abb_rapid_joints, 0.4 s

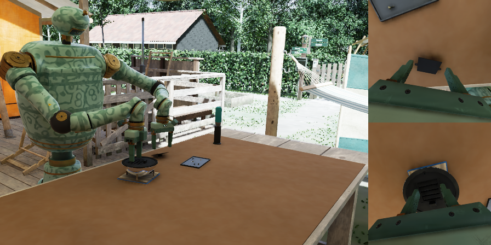R joints 56 -5 -60 75 87 -132 -87, 458 50 84, 0 -2 -100, -29 96 -2, 52. L joints 39 64 -55 118 92 -101 61, 375 317 62, 0 0 -100, -31 -95 0, 80. Torso joints 323. Base. Camera 1446 -935 522, -59 78 -20, 80 60 3
T_ROB_R: MoveAbsJ [55.5,-5.1,-60.2,75.1,86.6,-131.8,-87.1], vmax, fine, tool0;
T_ROB_R: g_MoveTo 52.4;
T_ROB_L: MoveAbsJ [39.4,64.1,-55.1,117.8,92.4,-100.6,61.0], vmax, fine, tool0;
T_ROB_L: g_MoveTo 80.3;
Set_torso [323.3];
Set_base [0.0,0.0,0.0];

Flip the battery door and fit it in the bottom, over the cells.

T_ROB_R: MoveAbsJ [54.8,0.0,-54.3,87.5,94.1,-133.1,-78.9], vmax, fine, tool0;
T_ROB_L: MoveAbsJ [36.4,62.0,-55.8,114.0,87.2,-96.3,57.7], vmax, fine, tool0;
T_ROB_L: g_MoveTo 77.3;
Set_base [0.0,-0.1,0.0];
